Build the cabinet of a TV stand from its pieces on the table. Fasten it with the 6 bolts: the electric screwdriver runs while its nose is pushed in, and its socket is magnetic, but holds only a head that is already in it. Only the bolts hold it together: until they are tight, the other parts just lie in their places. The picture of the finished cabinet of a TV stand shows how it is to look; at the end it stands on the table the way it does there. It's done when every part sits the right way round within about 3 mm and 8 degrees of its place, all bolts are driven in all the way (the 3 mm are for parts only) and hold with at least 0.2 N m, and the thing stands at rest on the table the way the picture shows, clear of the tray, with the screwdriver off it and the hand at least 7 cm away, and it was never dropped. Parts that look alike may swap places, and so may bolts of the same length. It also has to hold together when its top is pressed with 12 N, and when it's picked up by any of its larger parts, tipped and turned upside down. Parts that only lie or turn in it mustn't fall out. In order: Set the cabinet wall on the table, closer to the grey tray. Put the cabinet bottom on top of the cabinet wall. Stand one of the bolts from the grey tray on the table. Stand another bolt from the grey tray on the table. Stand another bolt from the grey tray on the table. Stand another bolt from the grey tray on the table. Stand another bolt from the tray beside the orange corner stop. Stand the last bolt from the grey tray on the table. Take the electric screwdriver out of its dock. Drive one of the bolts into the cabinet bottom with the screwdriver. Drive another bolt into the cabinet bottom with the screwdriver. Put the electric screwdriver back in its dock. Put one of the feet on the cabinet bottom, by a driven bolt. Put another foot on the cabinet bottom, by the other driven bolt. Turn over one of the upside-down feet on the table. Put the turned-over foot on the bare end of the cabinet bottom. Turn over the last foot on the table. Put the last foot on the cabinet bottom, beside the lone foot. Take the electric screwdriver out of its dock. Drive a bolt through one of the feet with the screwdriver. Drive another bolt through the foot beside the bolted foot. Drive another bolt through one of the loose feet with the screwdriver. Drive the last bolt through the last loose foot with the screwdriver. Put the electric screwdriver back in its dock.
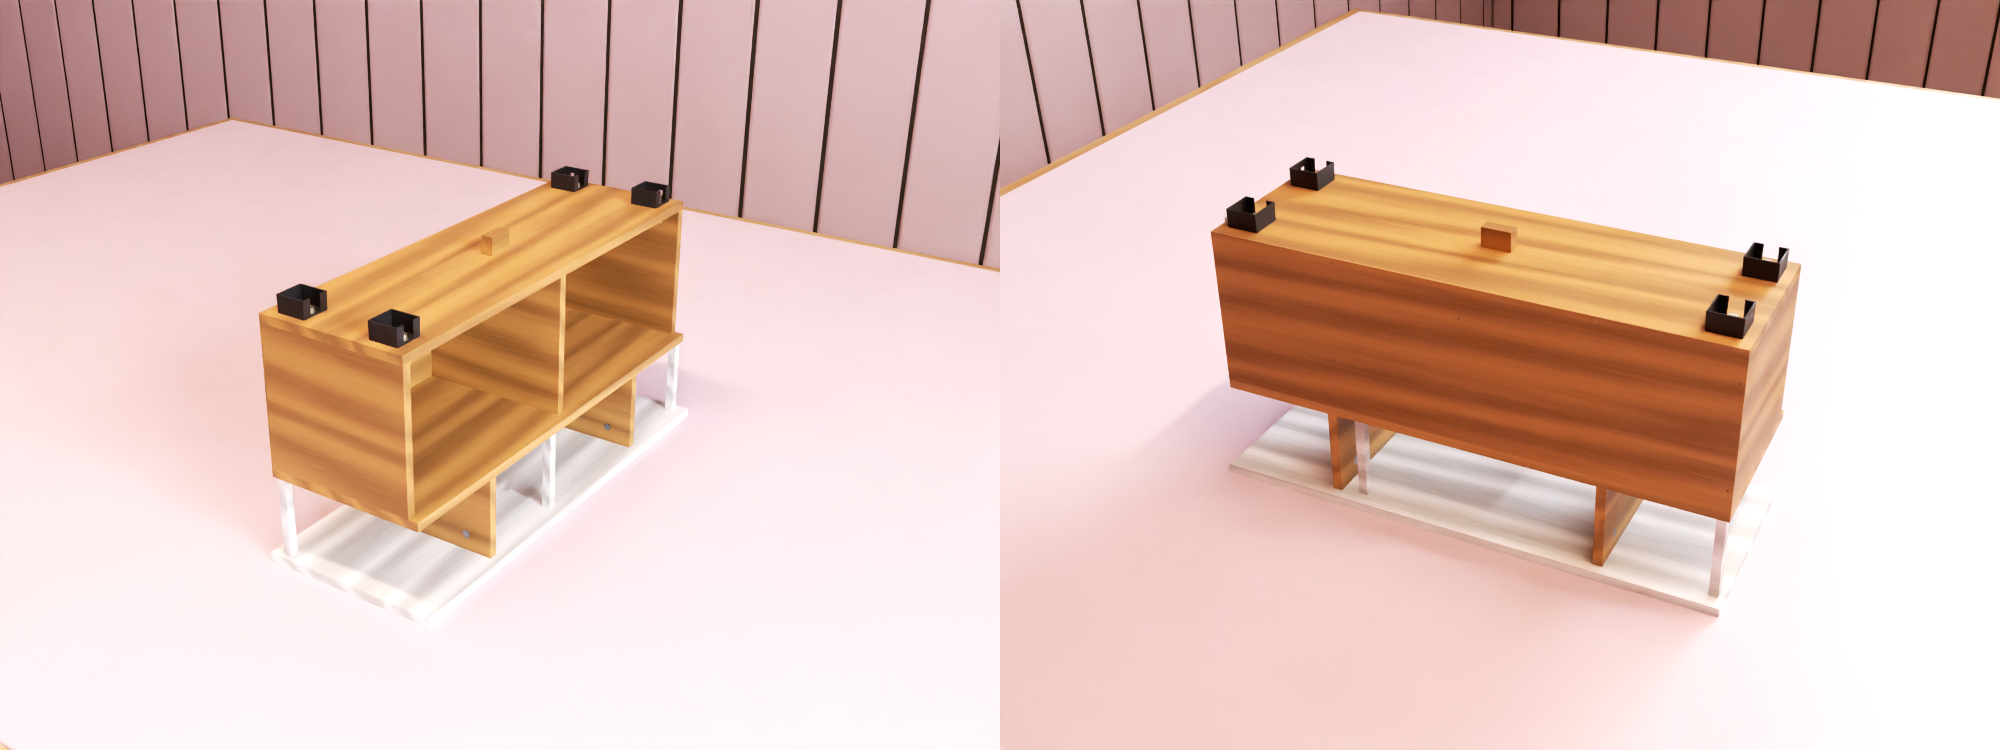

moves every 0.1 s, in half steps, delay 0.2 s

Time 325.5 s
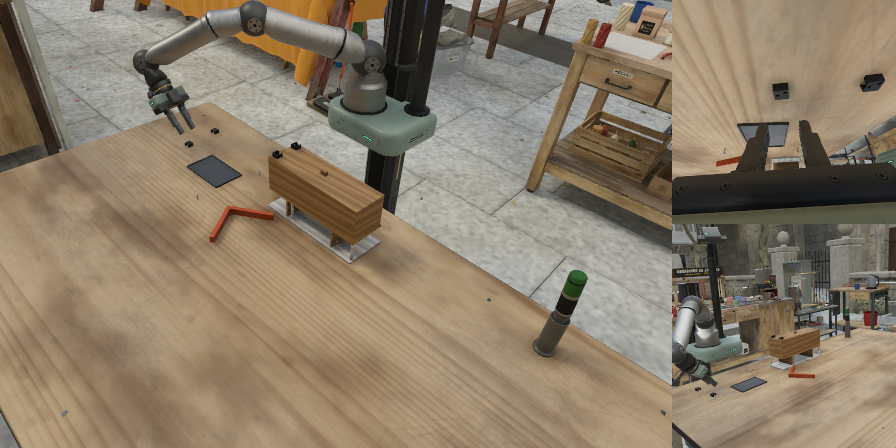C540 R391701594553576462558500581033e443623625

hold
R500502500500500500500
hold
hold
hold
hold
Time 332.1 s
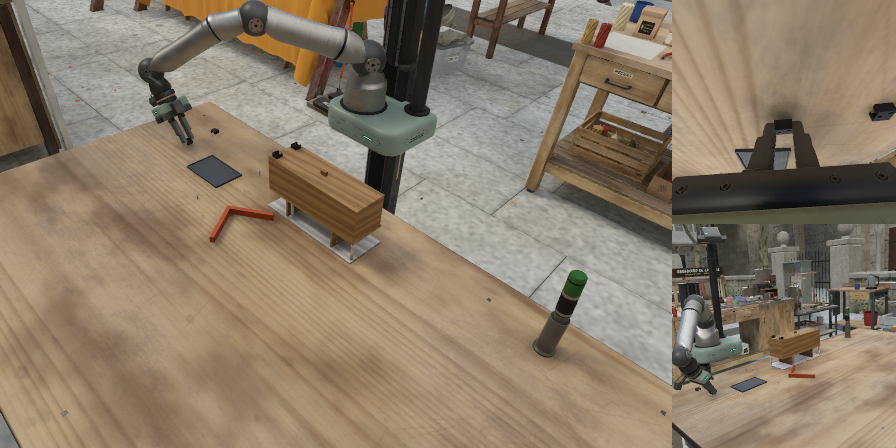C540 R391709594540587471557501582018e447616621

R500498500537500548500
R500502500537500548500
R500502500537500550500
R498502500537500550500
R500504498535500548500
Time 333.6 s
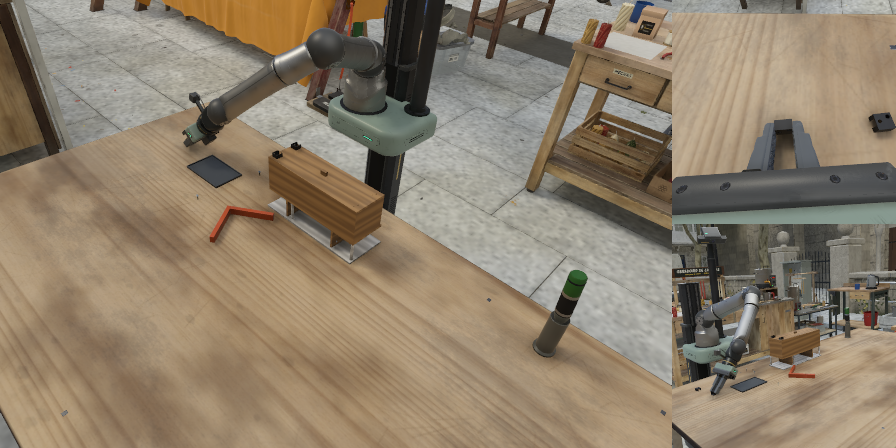C540 R392710594442570542557499582018e498616560

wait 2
R500502500498502502500
R500504500
R500504500
R500504500
R500504500
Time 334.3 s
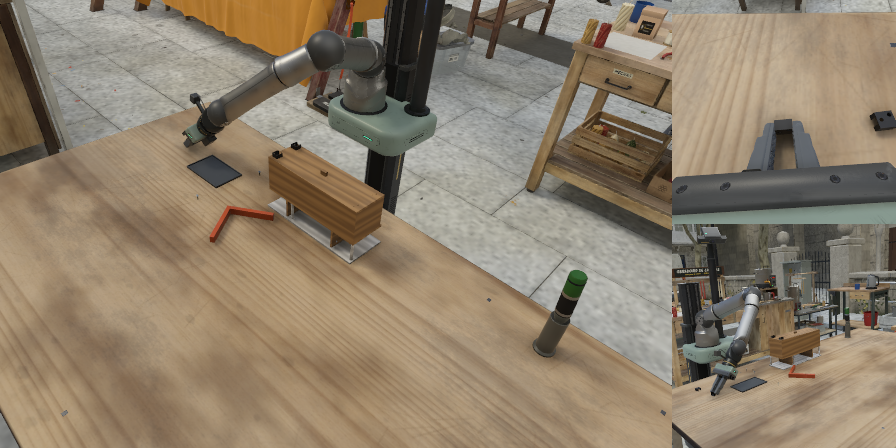C540 R392711594442570542558500581018e498617560

R500504500
R500506500
hold
hold
hold
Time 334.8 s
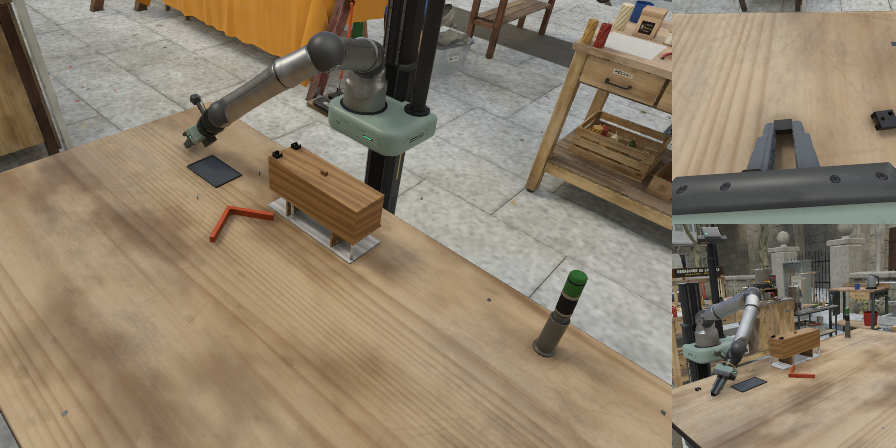C540 R392711594441569542558500581018e498617559

hold
hold
R500506500500500498514
R500506500500500498512
hold
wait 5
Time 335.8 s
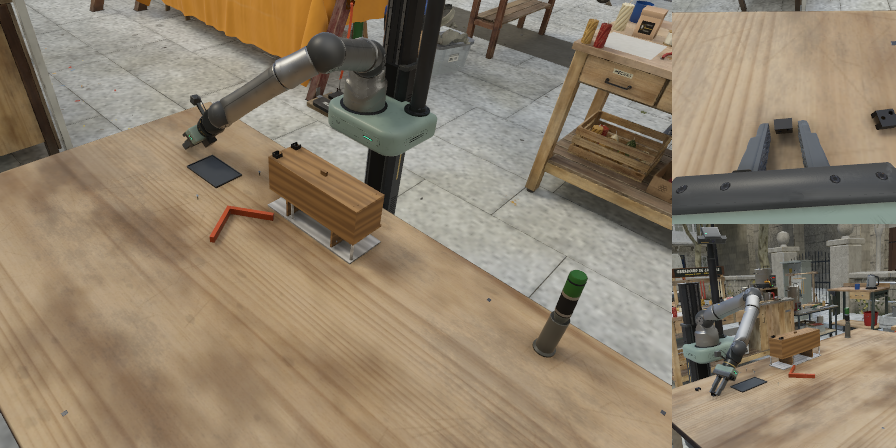C540 R392712594442569542558499581030e498618559

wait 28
R500502500
R500498500
R500494500
R500486502498498500500
R500480500498498498500
R498476500495500491500
R498476500488502484500
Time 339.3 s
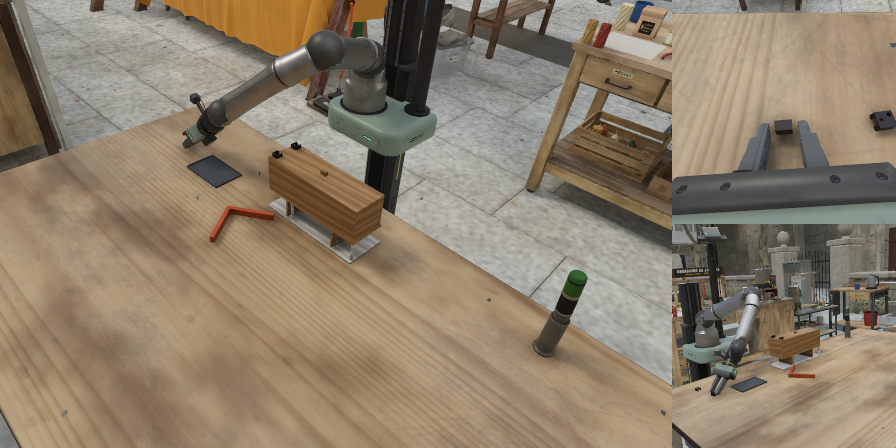C540 R392711594442570542558499582030e498616560

R497480506481502477500e453428568
R498484502476500468504
R498490502472500459500
R498494502467500453500
R498498502463498450500
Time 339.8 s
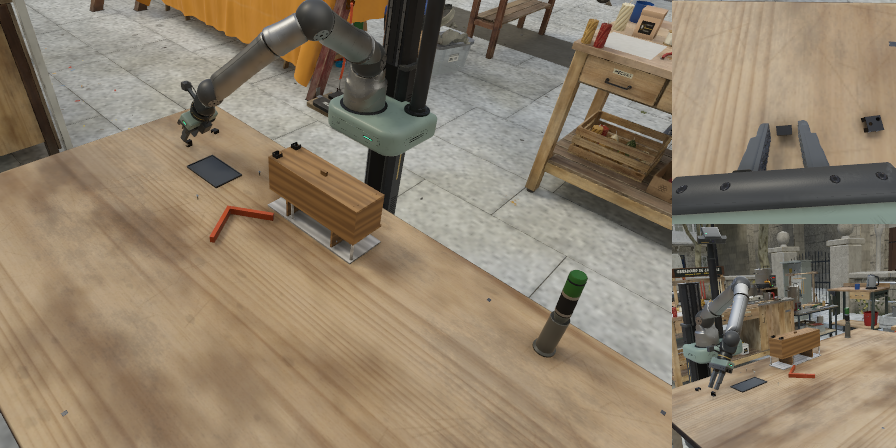C540 R391705594456584532558500581034e488600575

R498500500461500450500
R498502500461500448500
R500502500461500448500
R500502500461500448500
R500500500461500448500
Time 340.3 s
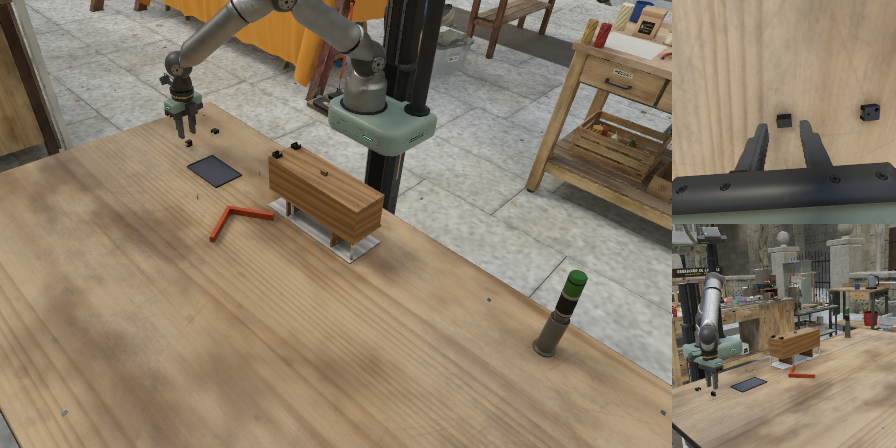C540 R391704594500600500558500582034e465596604

R500504502465500450500
R500506502468500455500
R500510500473500462500
R500512502480500471500
R502510500487500482500
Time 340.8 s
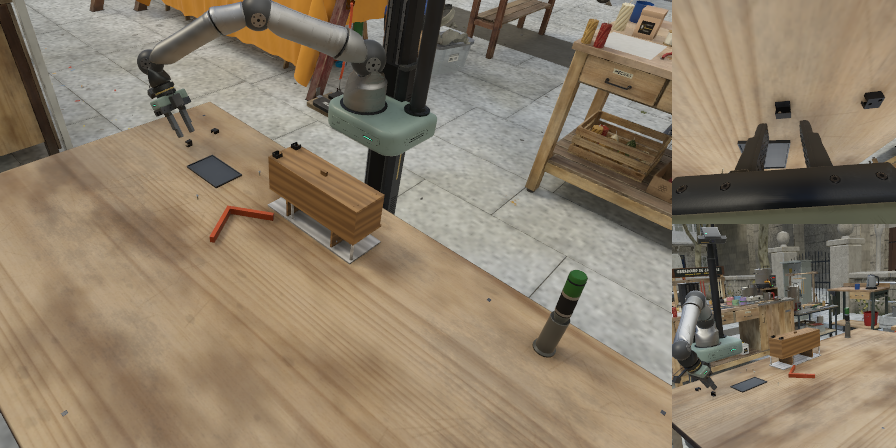C540 R390703595540587471558501582034e446617622

R502510500492500489500
hold
R500506500
hold
hold
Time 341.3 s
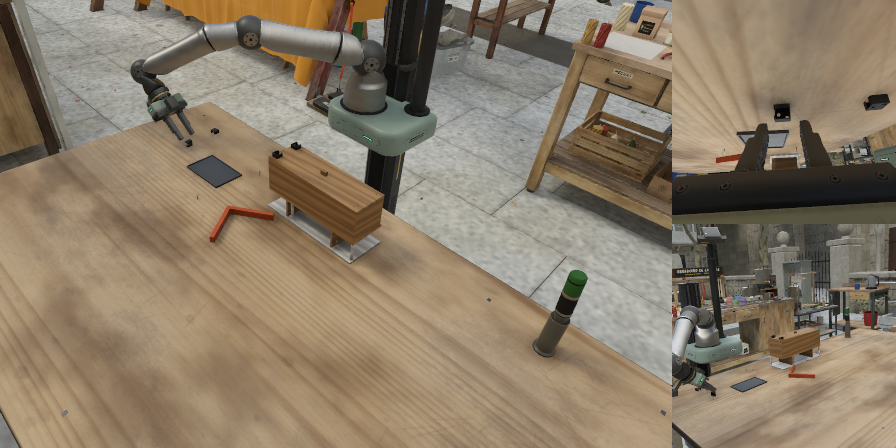C540 R390706595557572459558501582034e441632627

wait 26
R500502500
R500514500
R500532498
R500534498
hold
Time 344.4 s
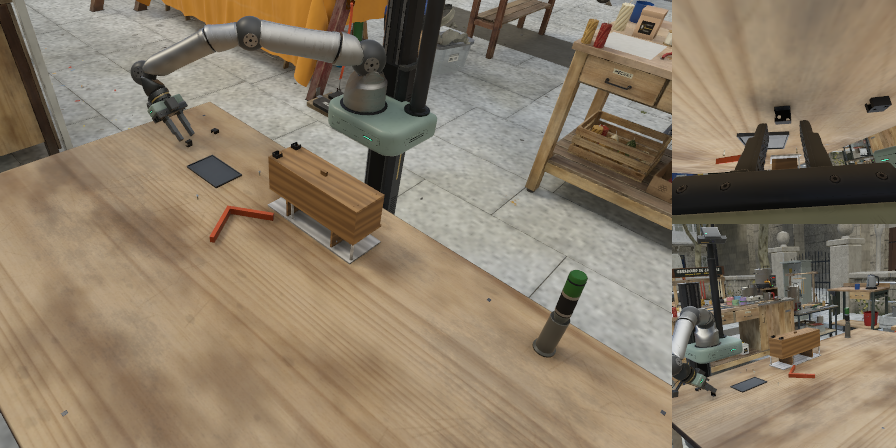C540 R390707595557572459558501582034e441633627

R500502500
hold
hold
R500500500500500500466
hold
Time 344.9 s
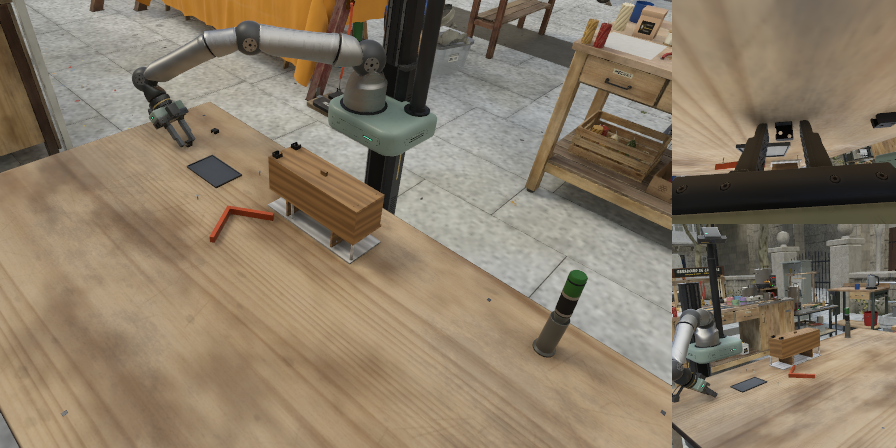C540 R390711595557572459558501582034e440636627

hold
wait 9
R500500500502500500500
hold
R500498500503500505500
R500496500510500514500
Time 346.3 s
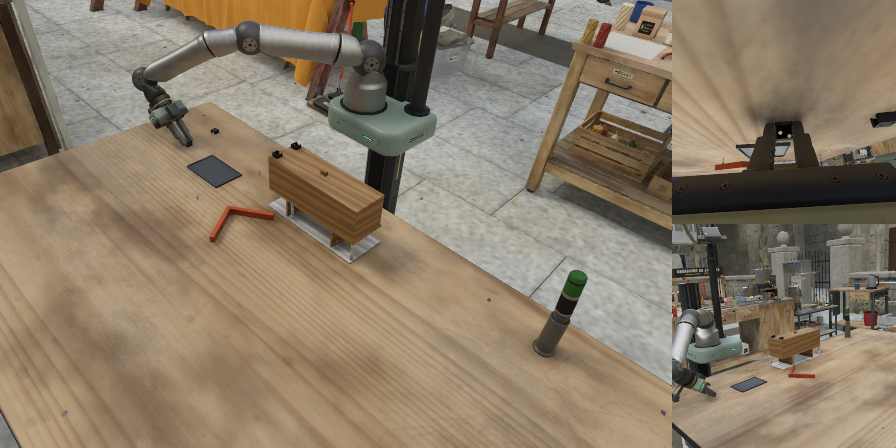C540 R390711595557572460558500582018e440636627

R500494500515500520500
R500494498520500529500
R500494498527500536500
R500492500534500543500
R500494502535500548500
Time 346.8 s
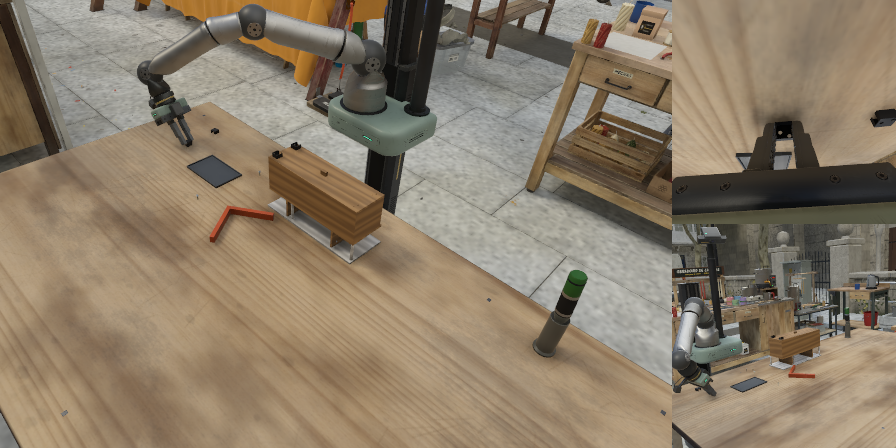C540 R390710595541586470558500582018e444622622

R500496502537500550500
R500496502537500550500
R500498500537498550500
R500500500539500550500
R500500498539500550500
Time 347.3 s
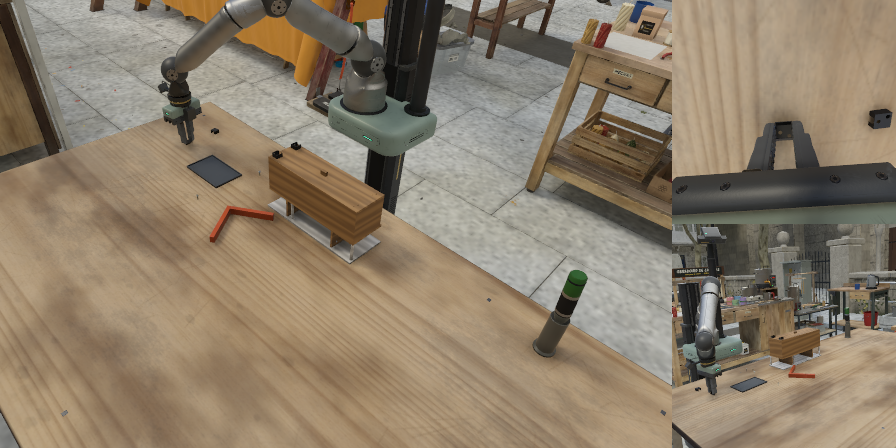C540 R390709595497600502558500581018e462599605

R500502498537500550500
R500504498533500547500
R500504498528500541500
R500504498524500532500
R500504498519500525500
